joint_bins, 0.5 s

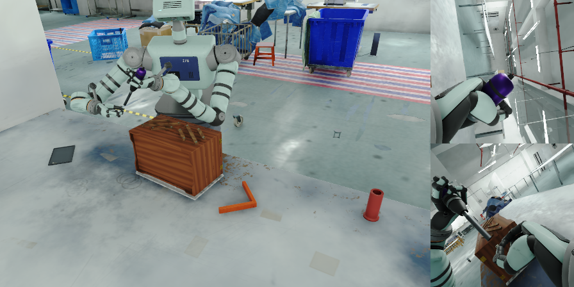R joints 34 47 -6 102 133 -71 54, 501 -155 221, -38 91 -16, 93 37 -10, 0, tips 16 34 90, 16 45 90, 5 38 53. L joints 51 0 -26 111 3 -38 160, 533 -104 394, 18 -77 61, -97 -4 24, 0, tips 11 -38 97, 17 -26 97, 5 -37 69. Torso joints 179. Base. Camera 1683 390 750, -86 -13 -49, -13 99 -4

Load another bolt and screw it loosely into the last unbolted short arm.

128 128 128 128 128 128 128 0 128 128 128 128 128 128 128 128 128 124 129 126 126 123 134 129 0 128 128 128 128 129 127 128 128 128 128 128 128 128
